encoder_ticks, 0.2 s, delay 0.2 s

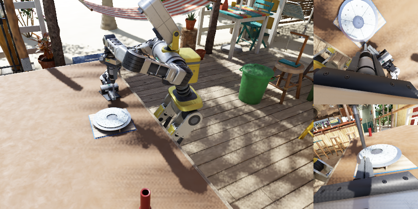R joints 52 49 -81 97 -22 48 -106, 379 -33 80, -14 98 -12, 99 14 0, 2. L joints 116 15 -96 97 -65 89 -62, 380 2 245, 0 0 -100, 62 -79 -1, 33. Torso joints 331. Base. Camera 498 1232 873, -25 -79 -55, -96 28 4
2638,2605,1129,3147,1802,2596,839,2,3369,2224,960,3153,1314,3058,1345,33,331,0,0,2048

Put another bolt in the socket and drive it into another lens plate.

2638,2605,1129,3147,1802,2596,839,0,3364,2187,962,3121,1311,3055,1350,23,331,0,0,2048
